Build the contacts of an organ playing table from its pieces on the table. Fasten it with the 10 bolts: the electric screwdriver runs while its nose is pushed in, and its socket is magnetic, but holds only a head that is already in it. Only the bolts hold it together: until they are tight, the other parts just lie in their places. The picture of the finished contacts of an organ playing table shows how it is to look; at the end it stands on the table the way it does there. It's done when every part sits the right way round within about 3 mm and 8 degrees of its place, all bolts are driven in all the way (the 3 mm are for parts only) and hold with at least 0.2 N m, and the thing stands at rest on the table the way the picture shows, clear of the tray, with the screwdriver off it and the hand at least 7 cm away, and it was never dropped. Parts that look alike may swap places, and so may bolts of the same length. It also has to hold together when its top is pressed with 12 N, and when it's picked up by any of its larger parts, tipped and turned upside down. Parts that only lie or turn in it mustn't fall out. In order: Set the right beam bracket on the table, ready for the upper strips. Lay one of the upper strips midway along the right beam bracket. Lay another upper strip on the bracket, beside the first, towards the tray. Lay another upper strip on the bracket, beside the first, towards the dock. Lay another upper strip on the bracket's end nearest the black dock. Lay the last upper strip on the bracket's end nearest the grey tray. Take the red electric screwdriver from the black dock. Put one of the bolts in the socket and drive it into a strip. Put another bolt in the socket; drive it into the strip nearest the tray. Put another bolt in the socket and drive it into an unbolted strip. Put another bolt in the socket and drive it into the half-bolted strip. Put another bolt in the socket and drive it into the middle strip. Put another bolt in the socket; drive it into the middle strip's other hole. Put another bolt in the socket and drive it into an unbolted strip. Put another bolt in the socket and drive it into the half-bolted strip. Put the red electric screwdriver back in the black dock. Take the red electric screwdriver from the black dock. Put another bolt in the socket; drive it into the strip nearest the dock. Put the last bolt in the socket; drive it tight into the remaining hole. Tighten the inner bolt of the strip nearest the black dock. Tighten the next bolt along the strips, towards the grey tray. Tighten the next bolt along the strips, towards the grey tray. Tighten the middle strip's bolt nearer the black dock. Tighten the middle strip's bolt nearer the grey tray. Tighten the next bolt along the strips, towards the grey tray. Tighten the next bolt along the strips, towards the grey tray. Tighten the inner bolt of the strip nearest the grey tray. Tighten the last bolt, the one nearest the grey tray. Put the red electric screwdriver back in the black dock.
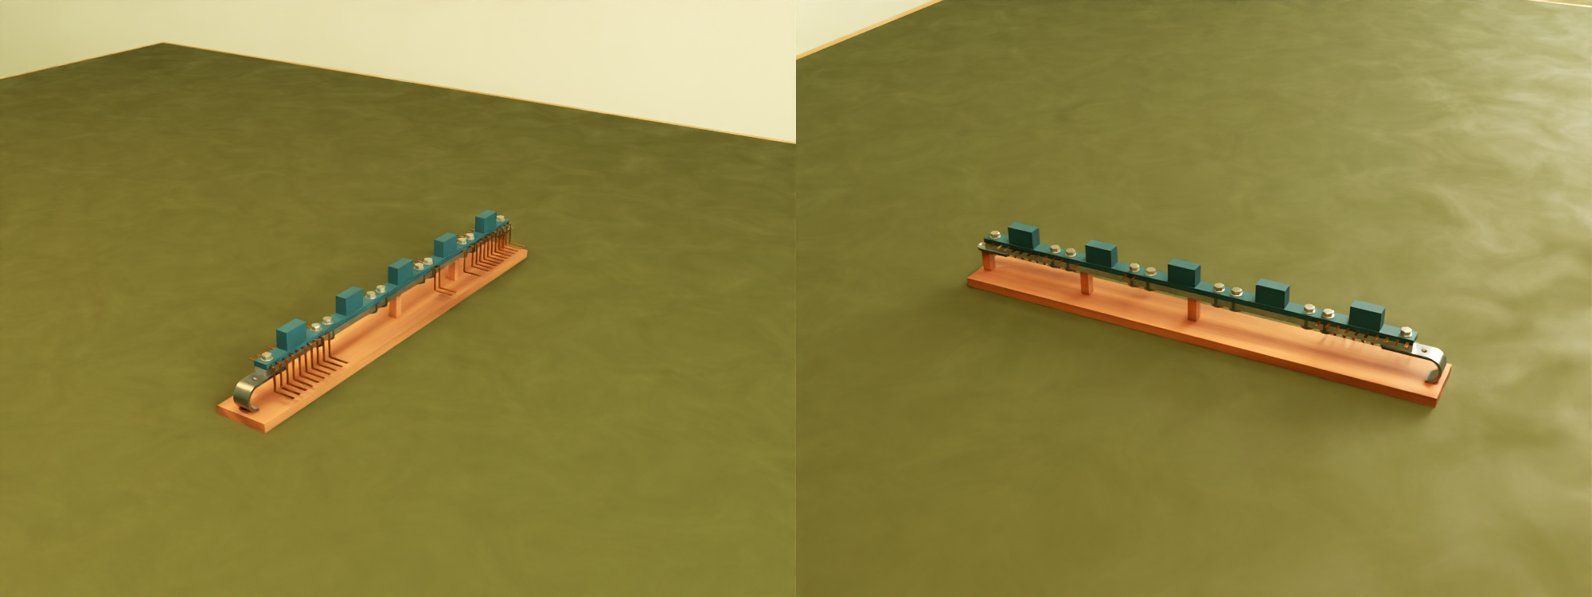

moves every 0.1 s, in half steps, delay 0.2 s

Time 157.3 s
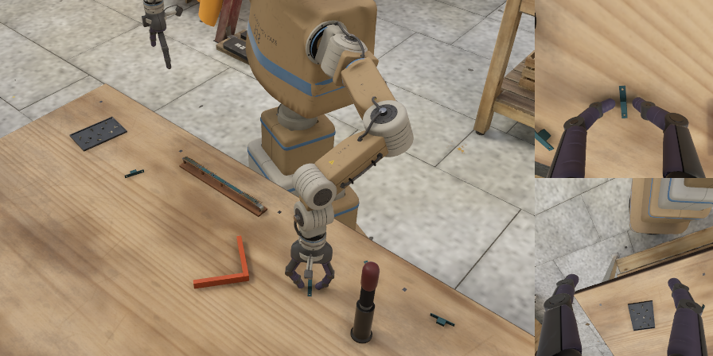C542 R417748672494600497543500410126t500426646i500574647e426661727 L522791478501600496400501510024t500521646i500480647e563696507

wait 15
Lt500496500i500504500
Lt500495500i500506500
Lt500495500i500506500
Lt500495500i500506500
